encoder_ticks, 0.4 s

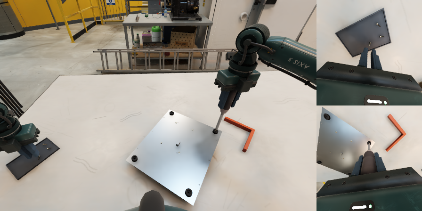R joints 86 48 -75 95 -91 102 35, 488 -249 202, -1 0 -100, 19 -98 -1, 30. L joints 65 76 -79 97 -97 78 40, 415 439 48, 0 -1 -100, 33 -94 1, 11. Torso joints 344. Base. Camera 114 -3 521, 76 -3 -65, -3 -100 0
3023,2595,1195,3125,1007,3210,2449,30,2789,2917,1147,3149,947,2930,2502,11,344,0,0,2048

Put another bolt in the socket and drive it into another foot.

3014,2596,1192,3124,1001,3201,2446,1,2789,2916,1147,3148,947,2931,2502,11,344,0,0,2048
